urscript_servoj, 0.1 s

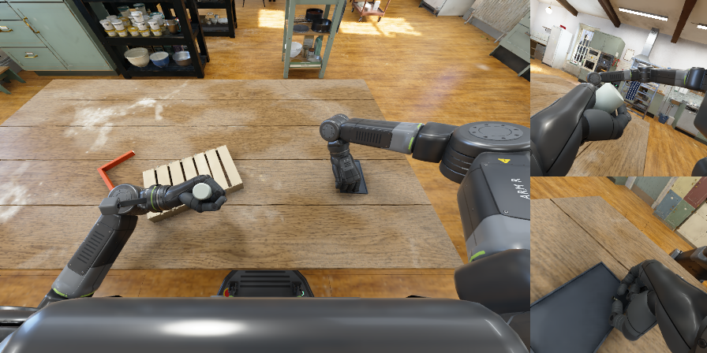R joints 85 35 -108 78 97 -105 -150, 422 -292 765, 0 -17 -98, -95 -30 5, 2, tips 17 34 106, 18 60 108, 7 43 74, -10 40 66, -21 39 59. L joints -6 39 -4 128 122 -60 -13, 255 88 948, -45 -84 -29, -72 54 -43, 0, tips 35 -63 103, 20 -37 69, 5 -35 69, -9 -31 64, -21 -30 62. Torso joints 251. Base. Head 0 53. Camera 102 0 1326, 53 0 -85, 0 -100 0
servoj([1.4800, 0.6035, -1.8840, 1.3599, 1.6968, -1.8358, -2.6227]) # right
rq_move(248) # right
set_thumb([0.017, 0.034, 0.106]) # right
set_index([0.018, 0.060, 0.108]) # right
set_middle([0.007, 0.043, 0.074]) # right
set_ring([-0.010, 0.040, 0.066]) # right
set_little([-0.021, 0.039, 0.059]) # right
servoj([-0.1012, 0.6887, -0.0740, 2.2300, 2.1209, -1.0419, -0.2253]) # left
rq_move(255) # left
set_thumb([0.035, -0.063, 0.103]) # left
set_index([0.020, -0.037, 0.069]) # left
set_middle([0.005, -0.035, 0.069]) # left
set_ring([-0.009, -0.031, 0.064]) # left
set_little([-0.021, -0.030, 0.062]) # left
set_torso([0.251])
set_base([0.000, 0.000, 0.0000])
set_head([0.0012, 0.9308])

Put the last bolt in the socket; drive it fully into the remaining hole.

servoj([1.4670, 0.5978, -1.8859, 1.3446, 1.6875, -1.8258, -2.6311]) # right
set_thumb([0.018, 0.034, 0.106]) # right
set_middle([0.007, 0.043, 0.073]) # right
servoj([-0.0989, 0.6926, -0.0733, 2.2334, 2.1173, -1.0408, -0.2235]) # left
set_thumb([0.034, -0.065, 0.102]) # left
set_index([0.020, -0.046, 0.056]) # left
set_middle([0.005, -0.046, 0.059]) # left
set_ring([-0.010, -0.043, 0.054]) # left
set_little([-0.022, -0.041, 0.047]) # left
set_base([0.000, 0.000, -0.0001])
